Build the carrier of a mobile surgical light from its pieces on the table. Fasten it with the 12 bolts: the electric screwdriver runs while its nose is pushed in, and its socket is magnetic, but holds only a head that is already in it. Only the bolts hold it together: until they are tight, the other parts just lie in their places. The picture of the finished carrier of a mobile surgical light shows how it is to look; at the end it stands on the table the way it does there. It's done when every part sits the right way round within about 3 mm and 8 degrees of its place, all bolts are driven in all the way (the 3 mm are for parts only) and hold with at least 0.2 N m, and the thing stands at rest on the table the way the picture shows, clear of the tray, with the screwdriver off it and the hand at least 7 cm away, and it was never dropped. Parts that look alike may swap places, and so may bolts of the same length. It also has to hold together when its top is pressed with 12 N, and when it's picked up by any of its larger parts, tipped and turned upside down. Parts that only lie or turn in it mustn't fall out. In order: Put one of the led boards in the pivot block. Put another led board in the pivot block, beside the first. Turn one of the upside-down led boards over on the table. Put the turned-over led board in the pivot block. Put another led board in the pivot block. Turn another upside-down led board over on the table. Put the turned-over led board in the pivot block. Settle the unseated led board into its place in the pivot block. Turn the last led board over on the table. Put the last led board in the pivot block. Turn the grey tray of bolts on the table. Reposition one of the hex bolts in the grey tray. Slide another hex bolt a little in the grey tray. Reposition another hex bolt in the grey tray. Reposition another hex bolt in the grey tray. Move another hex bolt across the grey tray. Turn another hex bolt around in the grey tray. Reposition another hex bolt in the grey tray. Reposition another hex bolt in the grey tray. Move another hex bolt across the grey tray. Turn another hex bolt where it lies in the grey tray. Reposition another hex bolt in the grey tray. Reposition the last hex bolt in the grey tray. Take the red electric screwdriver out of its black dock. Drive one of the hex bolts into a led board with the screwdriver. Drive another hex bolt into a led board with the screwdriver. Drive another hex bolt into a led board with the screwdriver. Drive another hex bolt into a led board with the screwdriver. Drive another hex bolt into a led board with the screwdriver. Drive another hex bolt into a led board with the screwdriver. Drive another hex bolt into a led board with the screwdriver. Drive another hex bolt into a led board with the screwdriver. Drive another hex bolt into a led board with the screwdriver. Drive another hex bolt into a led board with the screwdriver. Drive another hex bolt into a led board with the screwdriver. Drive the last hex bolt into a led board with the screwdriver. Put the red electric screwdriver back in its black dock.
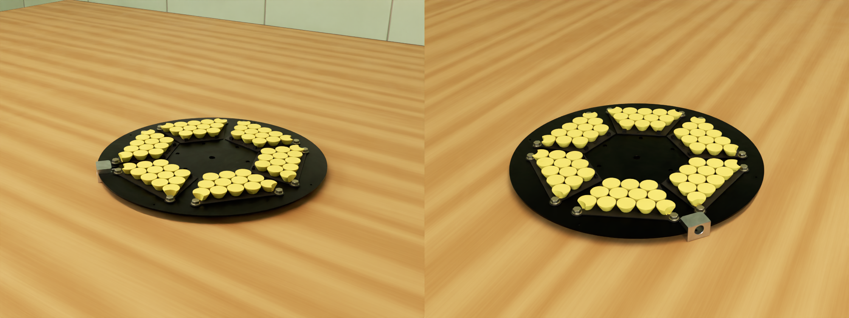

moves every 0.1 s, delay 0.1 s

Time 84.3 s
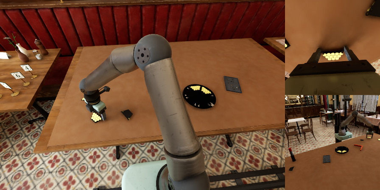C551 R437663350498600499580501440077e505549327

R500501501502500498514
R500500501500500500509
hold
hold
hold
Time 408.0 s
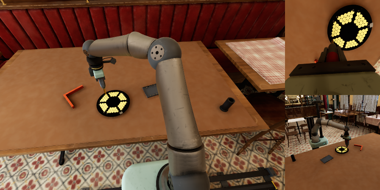C551 R440636387495600504535506407030e516555338

hold
hold
hold
hold
hold
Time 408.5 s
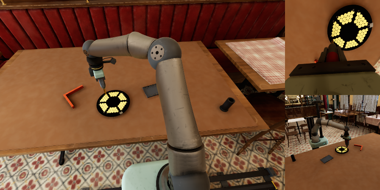C551 R440636387495600505536506407030e516556338

hold
hold
hold
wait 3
R500513500
R500508500
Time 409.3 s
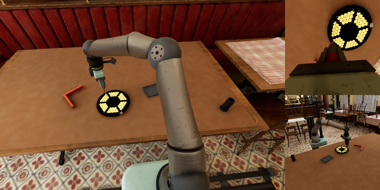C551 R440636387495600504535506407030e516555338

R500503500
R500499500
R500497500
R500498500500500500500
R501498501499500501500
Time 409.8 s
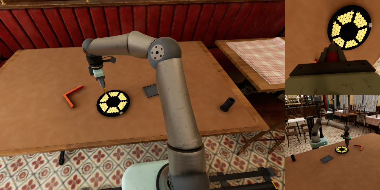C551 R440635387495600503535505407030e516555338

R503498502498500504500
R506499504495500507500
R509500506492500510500
R511501509491500511500
R511501509491499512500
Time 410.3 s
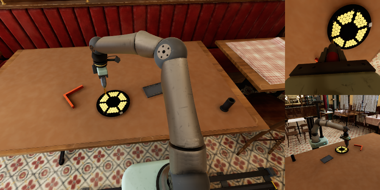C551 R443635389483598494535500406030e525558342

R510502509491499512500
R509503508492500510500
R507502506494500508500
R504501503496500505500
R503498501498500502500
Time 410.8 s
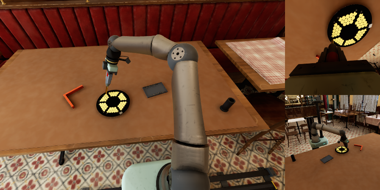C551 R448636393465592480536494407030e535566347

R501492499
R500488499
R500487500
R500490500
hold
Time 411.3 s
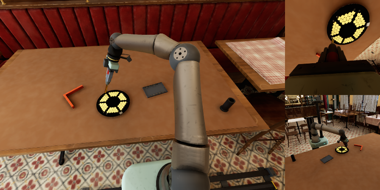C551 R448631393464591479537493407030e535564346

hold
hold
hold
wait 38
R501494500
R502487500500500499500
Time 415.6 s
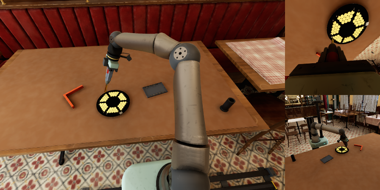C551 R448631393464591479537493407030e535564346

R508485499502502494500
R515489498505504488500
R518492497506504485500
R518495498506504484500e489485487
R518497499506504483500
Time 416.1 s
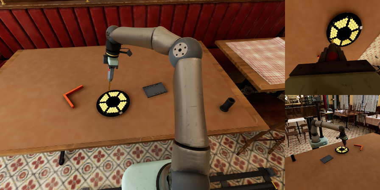C551 R455625392481597488530494405030e531555339

R518498499505504483500
R518499499505505483500
R518501500505505483500
R518502500505505483500
R518504501504505483500
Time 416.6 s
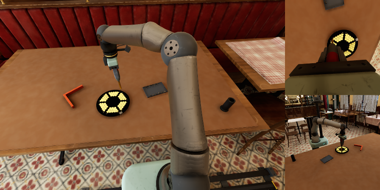C551 R465625392512599498520496402030e523550335

R517504502503504483500
R517505502503504483500
R518506502503504483500
R518507503503505483500
R519508505503505482500
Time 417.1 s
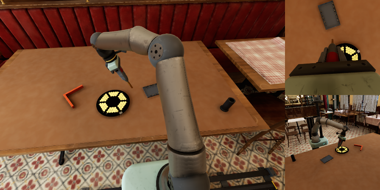C551 R475628393544590502510497401030e514553335

R520508505502504482500
R520509505501504483500
R520510506501505483500
R521512506501505483500e488521512
R523513506501504483500
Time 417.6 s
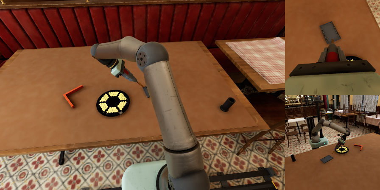C551 R486634396571570499500499400030e506562340

R524513506500504483500
R523512506500504483500e480521504
R524514507500504483500e474522501
R523516507499504483500e475526503
R518518506499503487500e479525503
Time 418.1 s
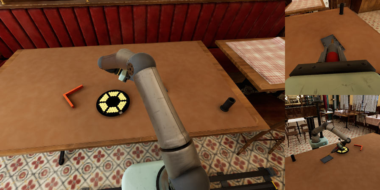C551 R499641400590544492491500400030e495575343

R508520502500501494500e484518500
R502514500
R500506500500500500500
hold
hold
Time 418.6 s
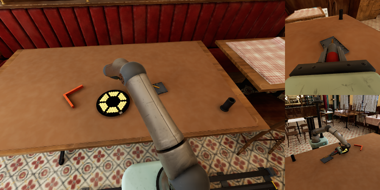C551 R503649401593536490489501401030e491580343

hold
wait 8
R505500498
R510501495
R514503492500501500500
R514505491
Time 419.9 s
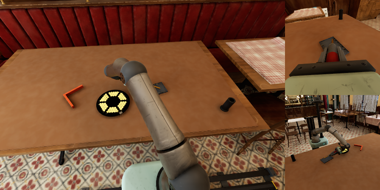C551 R506649400593536490489501401030e493578343

R511506494
R507507497
R506505499
R506501501
R506498502
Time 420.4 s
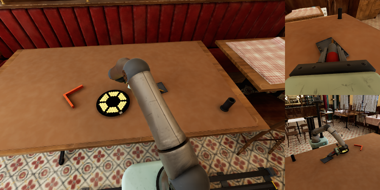C551 R511652398593536490489501401030e495576343

R506499502
R503499498500497499500
R498500493500493499500
R497500490500491500500
R499501490500491500500
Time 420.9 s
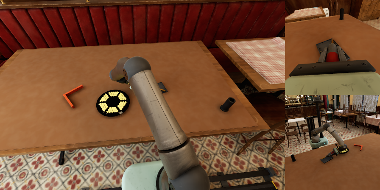C551 R512652396593535496496501400030e495572341

R500501494500495500500
R501501498
R504500500
R506501501
R507501501
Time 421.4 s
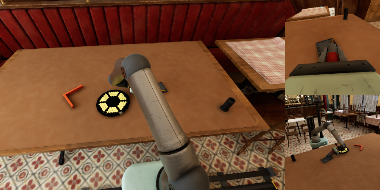C551 R513653394594535503503501400030e495569339

R507502500
R506502499
R507503499
hold
hold
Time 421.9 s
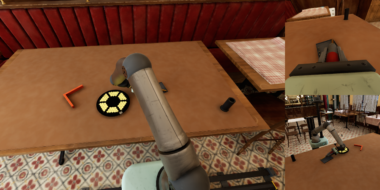C551 R515653395594535504503501400030e495569340

R504502499499502501500
hold
hold
hold
R501500499
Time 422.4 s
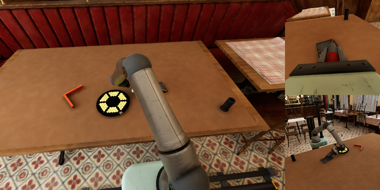C551 R515653395594535503503501400030e495569340

R497499499
R495496500
R492493500
R487491502
R482490504
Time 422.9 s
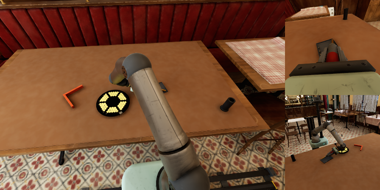C551 R512651395593536502502501400030e494569339

R480492505
R481495504
R488498502
R496500501
hold
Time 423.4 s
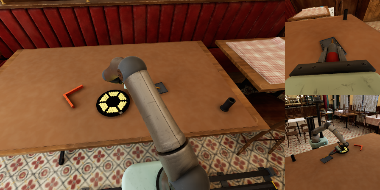C551 R504648397593536502502500400030e491572339

hold
R500499500
hold
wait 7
R500494500
R500485499
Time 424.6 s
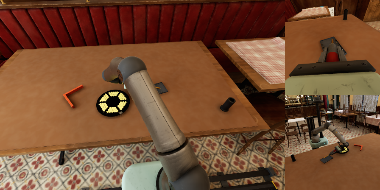C551 R504647397593536502502501400030e491571339

R491478495500499504500
R475476489500497510500
R463478484499495514500
R459483481499495517500
R460486481499496518500
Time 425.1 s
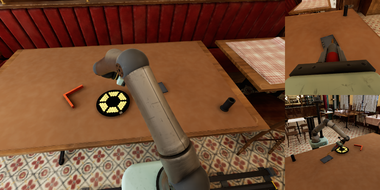C551 R490636390584554507508501400030e493558330

R461487482498495518500
R462488483497495518500
R463488483497495518500
R464489485497495518500
R464490486497495517500
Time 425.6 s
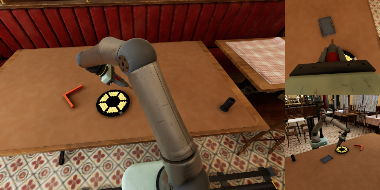C551 R468629381559580511518500402030e497547322

R465491486497495517500
R466492486496496518500
R466492486495496518500
R466493487495495517500
R466494488495495517500
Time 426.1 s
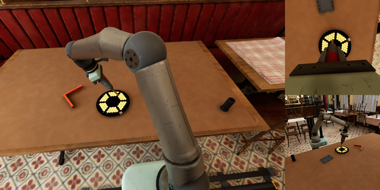C551 R449625373528596508527500404030e502542318

R466495489495495517500
R468498489495495517500
R471503489495496516500
R479510493496497511500
R490517498498498505500
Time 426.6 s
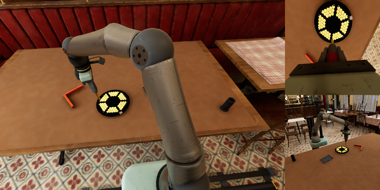C551 R433626367500600500535500406030e505542320

R497516500
R500507500
hold
hold
hold
hold
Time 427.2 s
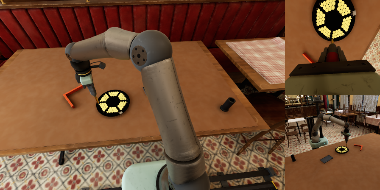C551 R432630367498600500535500406030e505543321

R500501500
R500505500
R500507500
R500505500
R501504500
R501504500
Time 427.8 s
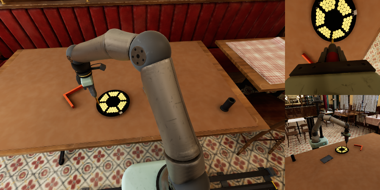C551 R432633367498600500535500406030e504544322

R500503500
hold
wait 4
R500501500
R500500499
R500504499
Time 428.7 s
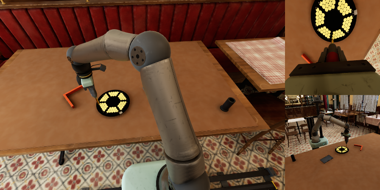C551 R432634367498600500535500406030e504544322

R500507500
R500507500
R500505500
hold
hold
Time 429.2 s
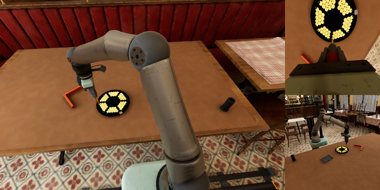C551 R432635367498600500535501406030e504544322

R501504500
hold
hold
hold
R500504500
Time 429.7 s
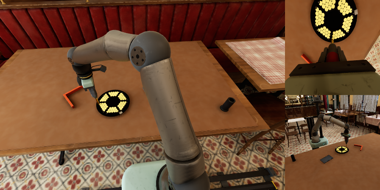C551 R432635367498600500535501406030e504544322

hold
R500501500
R500498500
R500498500
hold
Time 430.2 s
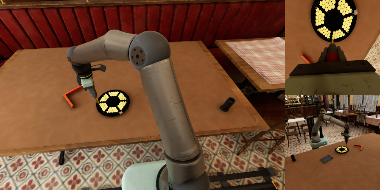C551 R432634367498600500535500406030e504544322

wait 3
R500500500
R501505500500500501500
R502510501499500502500
R502513502499500502500
R503515501499500502500
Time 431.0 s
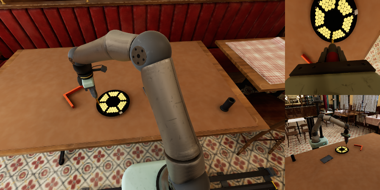C551 R433635367496600499535500406030e505544323

R503517501500500502500
R503519501500500502500
hold
R501519501
hold
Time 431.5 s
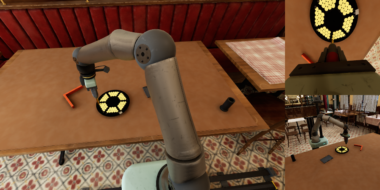C551 R433635368493600499536501407030e507544324

hold
hold
hold
hold
hold
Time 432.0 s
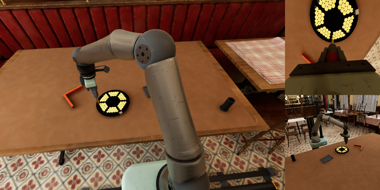C551 R433635368493600499536501407030e507544324

hold
hold
hold
hold
hold
